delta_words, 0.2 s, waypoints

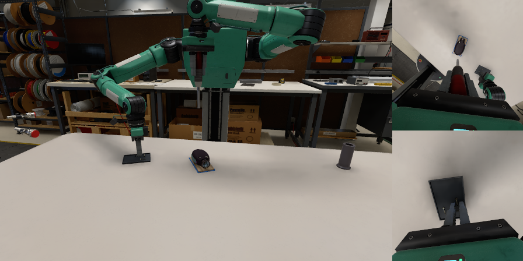R -248 386 828, 1 100 -1, -26 1 96, 10. L 8 48 810, 0 100 0, -88 0 -47, 30. Base. Camera 1170, 0 33 95, 100 0 0

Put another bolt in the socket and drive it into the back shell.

R down 2 tipaway 0 open 1 L up 1 close 30 B500500500
